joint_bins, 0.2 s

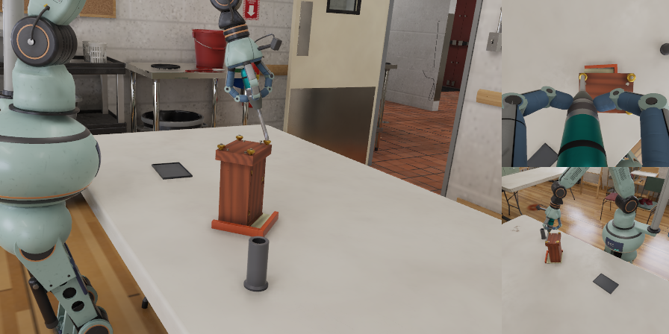R joints 36 17 113 -3 28 139, 418 -316 303, 24 -24 -94, -97 -16 -20, 28, tips 0 -25 131, 17 9 131, -21 8 131. Torso joints 320. Base. Camera -193 -1315 494, 50 82 -29, 86 -51 6

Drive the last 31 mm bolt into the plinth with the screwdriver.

126 119 146 115 104 143 24 128 128 128 128 128 128 128 128 128 128 128 128 128
